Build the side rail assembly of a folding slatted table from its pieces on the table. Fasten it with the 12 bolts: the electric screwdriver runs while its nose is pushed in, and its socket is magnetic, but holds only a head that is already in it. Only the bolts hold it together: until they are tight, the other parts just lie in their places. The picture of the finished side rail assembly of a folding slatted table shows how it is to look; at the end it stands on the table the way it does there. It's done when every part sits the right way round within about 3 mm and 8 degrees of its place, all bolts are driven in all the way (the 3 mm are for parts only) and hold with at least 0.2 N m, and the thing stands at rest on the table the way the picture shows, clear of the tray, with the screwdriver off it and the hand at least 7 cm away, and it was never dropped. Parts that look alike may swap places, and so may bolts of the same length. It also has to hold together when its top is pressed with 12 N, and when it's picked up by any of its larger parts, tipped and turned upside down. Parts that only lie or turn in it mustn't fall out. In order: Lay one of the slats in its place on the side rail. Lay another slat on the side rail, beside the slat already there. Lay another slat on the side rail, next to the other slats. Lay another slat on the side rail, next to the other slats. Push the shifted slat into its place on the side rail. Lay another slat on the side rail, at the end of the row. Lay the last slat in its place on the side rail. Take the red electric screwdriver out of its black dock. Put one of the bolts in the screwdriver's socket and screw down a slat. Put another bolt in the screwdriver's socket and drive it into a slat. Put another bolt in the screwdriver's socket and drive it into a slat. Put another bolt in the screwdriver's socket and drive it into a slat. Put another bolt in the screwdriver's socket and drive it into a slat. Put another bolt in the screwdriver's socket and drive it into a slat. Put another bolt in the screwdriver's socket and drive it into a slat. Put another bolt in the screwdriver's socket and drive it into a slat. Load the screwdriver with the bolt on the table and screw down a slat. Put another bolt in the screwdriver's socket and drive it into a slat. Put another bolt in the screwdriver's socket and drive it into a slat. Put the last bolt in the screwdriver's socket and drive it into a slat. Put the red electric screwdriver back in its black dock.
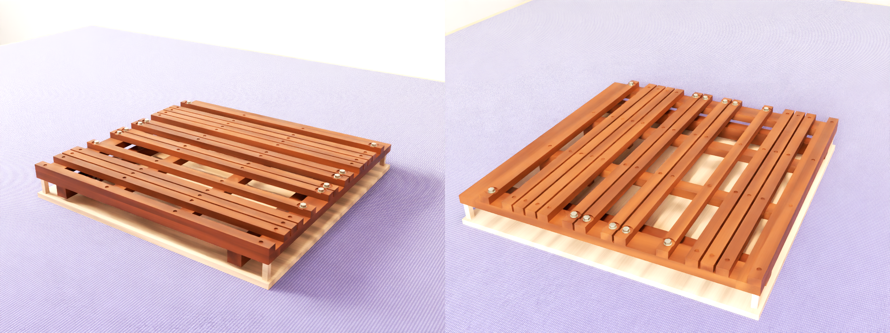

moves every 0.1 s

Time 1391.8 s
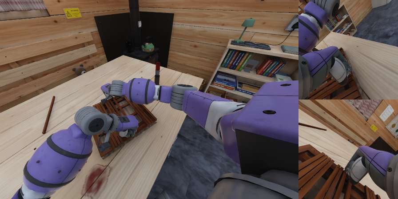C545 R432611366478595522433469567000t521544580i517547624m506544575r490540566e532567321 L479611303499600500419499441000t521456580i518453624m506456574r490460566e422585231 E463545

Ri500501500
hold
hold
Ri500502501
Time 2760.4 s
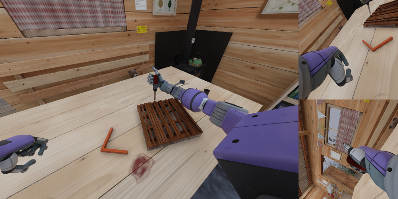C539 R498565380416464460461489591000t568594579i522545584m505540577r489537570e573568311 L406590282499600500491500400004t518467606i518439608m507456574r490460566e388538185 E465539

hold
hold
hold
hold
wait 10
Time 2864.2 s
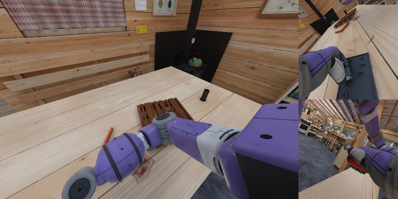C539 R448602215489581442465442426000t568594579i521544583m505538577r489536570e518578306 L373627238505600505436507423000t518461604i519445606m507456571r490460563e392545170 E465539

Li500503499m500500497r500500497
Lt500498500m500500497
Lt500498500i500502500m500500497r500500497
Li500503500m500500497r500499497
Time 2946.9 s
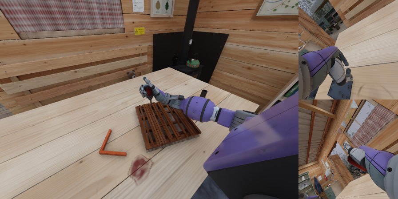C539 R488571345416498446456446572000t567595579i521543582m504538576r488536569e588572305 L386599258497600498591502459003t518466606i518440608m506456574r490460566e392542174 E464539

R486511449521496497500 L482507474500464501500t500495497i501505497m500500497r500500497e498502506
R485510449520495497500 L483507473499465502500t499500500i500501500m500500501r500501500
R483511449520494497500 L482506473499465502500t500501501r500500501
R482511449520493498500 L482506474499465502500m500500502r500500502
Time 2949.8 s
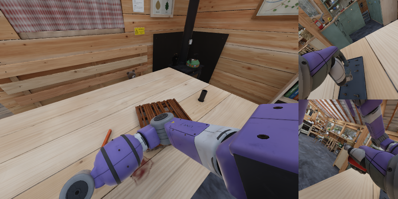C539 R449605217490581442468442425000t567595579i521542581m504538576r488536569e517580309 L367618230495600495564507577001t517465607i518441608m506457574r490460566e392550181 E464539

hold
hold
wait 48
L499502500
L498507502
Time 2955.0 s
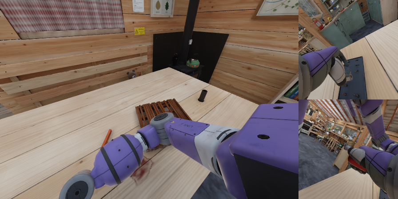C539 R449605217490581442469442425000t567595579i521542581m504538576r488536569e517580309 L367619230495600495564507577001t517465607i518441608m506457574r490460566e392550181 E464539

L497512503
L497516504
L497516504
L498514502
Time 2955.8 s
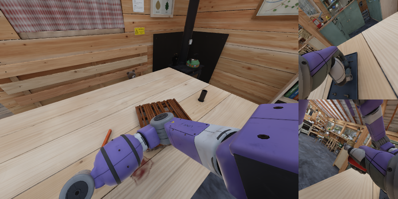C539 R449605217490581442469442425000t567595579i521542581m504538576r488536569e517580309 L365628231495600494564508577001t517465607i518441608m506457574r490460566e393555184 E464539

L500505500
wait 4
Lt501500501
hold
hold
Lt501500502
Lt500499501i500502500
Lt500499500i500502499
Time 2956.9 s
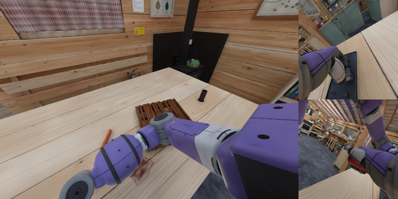C539 R449605217490581442469442425000t567595579i521542581m504538576r488536569e517580309 L365629231495600495564507577000t517464606i518442608m506457574r490460566e393555184 E464539

Lt501497498i501504498m500500498r500500498
Lt501495497i501505497m500500497r500500497
Lt501496498m500500497r500500497
Lt500497499i500503499m500500497r500500497
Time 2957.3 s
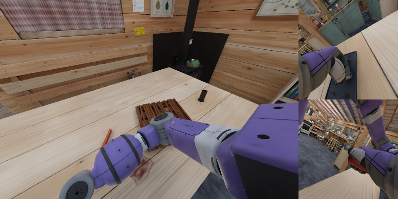C539 R449605217490581442469442425000t567595579i521542581m504538576r488536569e517580309 L365630231495600495564507577000t518460604i519446605m506457571r490460563e393555185 E464539

Lt500498500m500500497r500500497
Lt500497500i500503500m500500497
Lm500500497r500500497
Lt500496499i501504498m500500497
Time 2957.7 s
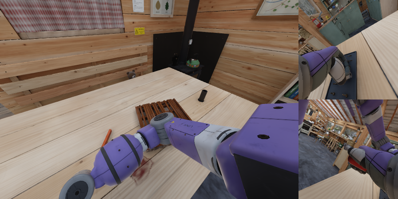C539 R449605217490581442469442425000t567595579i521542581m504538576r488536569e517580309 L365629231495600495564508577000t518459605i519446607m506456567r490460560e393555185 E464539

Li501505498m500500497r500499497
Lm500500497
Lm500499498r500499498
Lt500498500i500502499r500499499
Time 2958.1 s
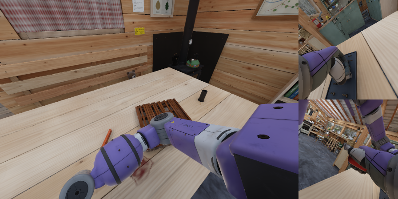C539 R449605217490581442469442425000t567595579i521542581m504538576r488536569e517580309 L365629231495600495564508577000t518459605i519446607m507456564r490458557e393555185 E464539

Lm500499501r500499501
Lm500500502
Lm500500503r500500502
hold
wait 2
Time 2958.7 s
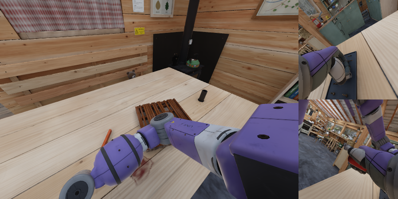C539 R449605217490581442469442425000t567595579i521542581m504538576r488536569e517580309 L365629231495600495564508577000t518459605i519446607m507456566r490458559e393555184 E464539

L500499500
L500497501
L500495500i500503498
L500494500i501504498
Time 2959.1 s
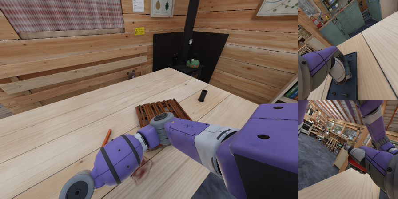C539 R449605217490581442469442425000t567595579i521542581m504538576r488536569e517580309 L366628231495600495564508577000t518459605i519446607m507456567r490458559e393555184 E464539

L500492500t501497499
L500492500t501496498i501505498m500500499r500500499e498494500
L500495500i501505497m500500498
Lt500495497i501506497m500500497r500499498
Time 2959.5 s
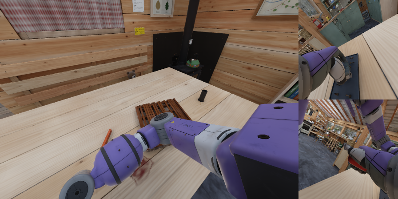C538 R448603214490581442469442425000t567595579i521542581m504538576r488536569e516577306 L365623228495600495563508577000t518459606i519447607m507456566r490458558e391550181 E464539

Lr500499498
hold
Lm500499499
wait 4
E508501
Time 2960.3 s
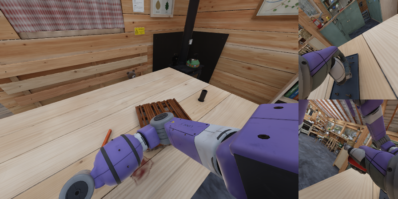C538 R448603214490581442469442425000t567595579i521542581m504538576r488536569e516577306 L365623228495600495563508577000t518459606i519447607m507455563r490457556e392550181 E464539

E529502
E560505
E593507
E622509
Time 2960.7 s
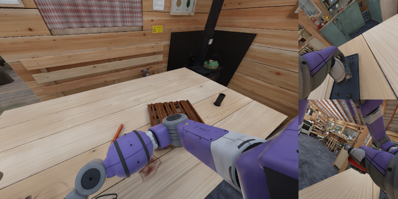C539 R446606223482581444459442430000t567595579i521542581m504538576r488536569e526580305 L366626248494600495573508568000t518459606i519447607m507455563r490457556e386553198 E475540

E643510
E652511
E651511
E638510
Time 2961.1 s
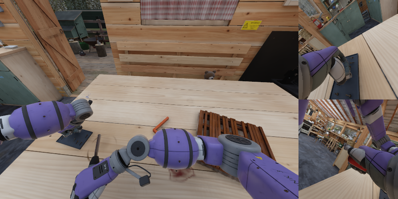C542 R454605254454581463427442464000t567595579i521542581m504538576r488536569e566580278 L400625319492600499598508516000t518459606i519447607m507455563r490457556e389553266 E510542

E614508
Lt501494497 E582505
E548503
hold
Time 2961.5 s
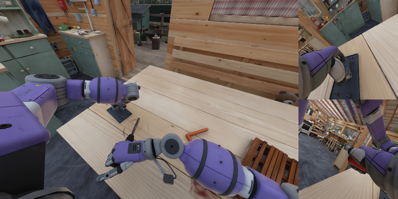C543 R467606278442581489418442503000t567595579i521542581m504538576r488536569e577581247 L451626361493600503594508468000t518459606i519447608m507455563r490457556e416554320 E534544

hold
hold
hold
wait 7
L500494500
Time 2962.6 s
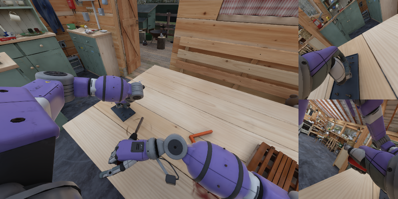C543 R469606280442581492419442506000t567595579i521542581m504538576r488536569e578581244 L457626363493600503593508463000t518459606i519447608m507455563r490457556e420554324 E536544

L500486500
L502476499499505500500
L506468498499511501500
L510471496498520502500
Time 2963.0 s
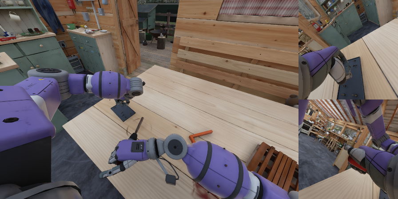C543 R469606280442581492419442506000t567595579i521542581m504538576r488536569e578581243 L458617363493600503590508456000t518459606i519447608m507455563r490457556e418550323 E536544

L514482493497529503500
L516489492497533503500
L517490492497533502500
L516491492496532502500
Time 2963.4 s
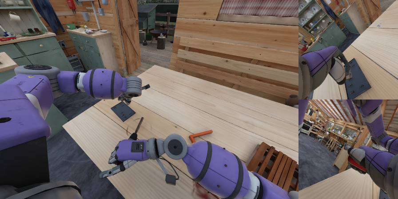C543 R469606280442581492419442506000t567595579i521542581m504538576r488536569e578581243 L464611360490599503562508422000t518459606i519447608m507455563r490457556e413547321 E536544

L515491492496531502500
L514491493496530502500
L514491493496529502500
L513491493496528501500
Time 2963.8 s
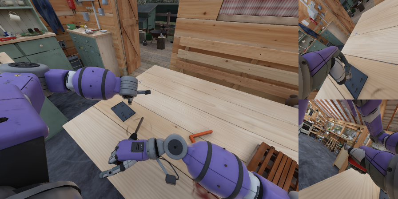C543 R469606280442581492419442506000t567595579i521542581m504538576r488536569e578581244 L470607357487599502522505403000t518459606i519447608m507455563r490457556e409544319 E536544

L513492494496526501500
L512493494496525501500
L512494495497524501500
L511493495497523501500
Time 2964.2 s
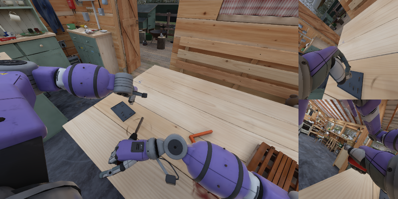C543 R469606280442581492419442506000t567595579i521542581m504538576r488536569e578581243 L475604354485599501485499401000t518459606i519447608m507455563r490457556e405541316 E536544

L510493495496522501500
L510493495496521501500
L510493495496521501500
L510493495496519501500
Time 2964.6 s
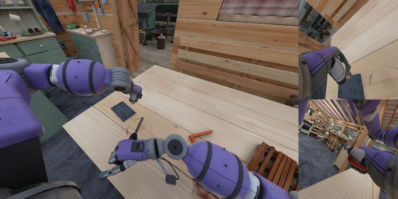C543 R469606280442581492419442506000t567595579i521542581m504538576r488536569e578581244 L480601352483599501455493411000t518459606i519447608m507455563r490457556e403539315 E536544

L509494495496519501500
L509495496496519501500
L509494496497518500500
L509494496497518500500
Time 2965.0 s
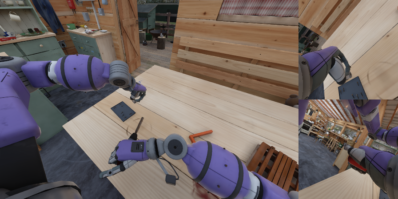C543 R469606280442581492419442506000t567595579i521542581m504538576r488536569e578581244 L484598350482598500433488427000t518459606i519447608m507455563r490457556e403538314 E536544

L509495496496518501500e503496503
Re499504498 L509495496496517501500
L508495496496517501500
L508495495496518501500e505499505
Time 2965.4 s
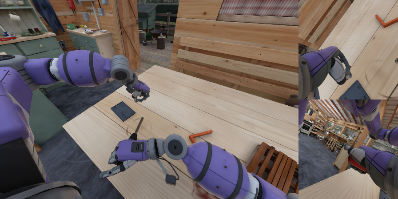C543 R469606279442581492419442507000t567595579i521542581m504538576r488536569e577582243 L487596348480598500416483448000t518459606i519447608m507455563r490457556e404538316 E536544

L509493496496518501500
L510494496496518501500
L509495496496517501500
L509495496496518501500
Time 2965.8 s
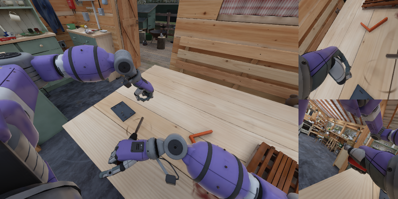C543 R469606280442581492419442506000t567595579i521542581m504538576r488536569e577582243 L491594346479598500406479473000t518459606i519447608m507455563r490457556e408538319 E536544

L508495495496518501500
L509494495495519501500
L509494495495519501500
L510494495495519501500
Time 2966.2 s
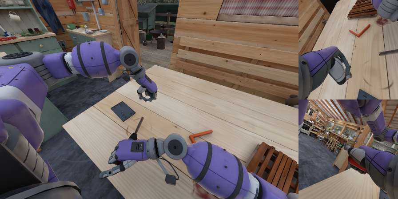C543 R469606280442581492419442506000t567595579i521542581m504538576r488536569e577582243 L495591344477597499403477501000t518459606i519447608m507455563r490457556e413539322 E536544

L510495495495519501500
L509495496495518500500e516499510
Re501499501 L508496496496515500500
L504497497498509501500
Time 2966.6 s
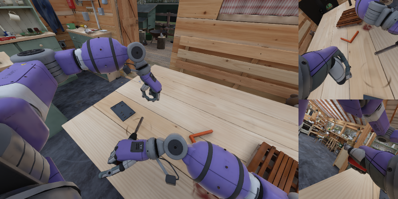C544 R471603275442581492419442506000t567595579i521542581m504538576r488536569e580579239 L500586338476597498406477526000t518459606i519447608m507455563r490457556e421535321 E536544

L502499499
hold
L500500500
hold
hold
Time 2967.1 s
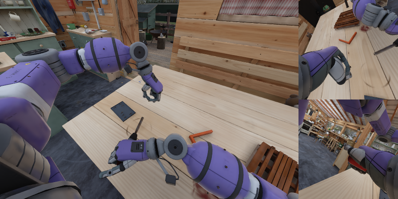C543 R469606280442581492419442506000t567595579i521542581m504538576r488536569e577582243 L499589342475597499407477530000t518459606i519447608m507455563r490457556e421538327 E536544

Li501505497
hold
hold
hold
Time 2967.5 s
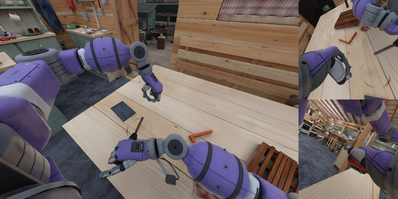C543 R469606280442581492419442506000t567595579i521542581m504538576r488536569e577582243 L499589342475597499407477530000t518459606i520447608m507455563r490457556e421538327 E536544

hold
hold
hold
hold
hold
hold
hold
hold
hold
Ri501499494
Lt501494497
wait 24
Lt502494497
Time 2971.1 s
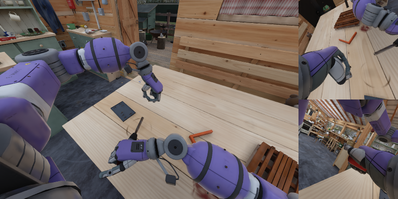C543 R469606280442581492419442506000t567594579i522542581m504538576r488536569e577582243 L499589342475597499407477530000t518459606i520447608m507455563r490457556e421538327 E536544

hold
hold
hold
hold
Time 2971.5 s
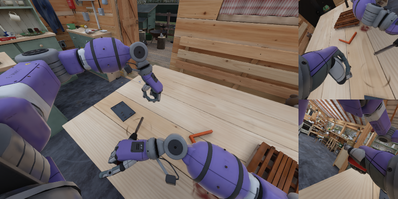C543 R469606280442581492419442506000t567594579i522542581m504538576r488536569e577582243 L499589342475597499407477530000t519459606i520447608m507455563r490457556e421538327 E536544

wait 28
Lt501494496
hold
hold
hold
hold
hold
R501499501501500500500
R503497507501499503500
R505495515502498506500
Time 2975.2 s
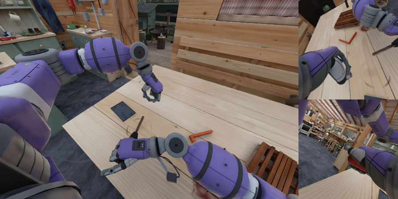C543 R470605281439579492421440505000t567594579i522542581m504538576r488536569e577582242 L499589342475597499407477530000t519459606i520447608m507455563r490457556e421538327 E536544

R506492524503497510500
R507490531504497513500
R509490532504497513500
R509491528504498510500
